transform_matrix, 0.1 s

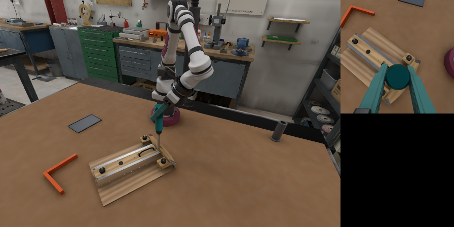R 309 96 242, 0 -58 -82, -100 0 0, 34. Camera 785 337 599, -78 -30 -55, -39 92 4
matrix: 0.001 -1.000 0.002 0.309 -0.815 -0.002 -0.579 0.096 0.579 -0.002 -0.815 0.242; gripper: 0.034

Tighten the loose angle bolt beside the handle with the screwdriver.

matrix: 0.002 -1.000 0.002 0.309 -0.815 -0.002 -0.579 0.095 0.579 -0.001 -0.815 0.238; gripper: 0.025
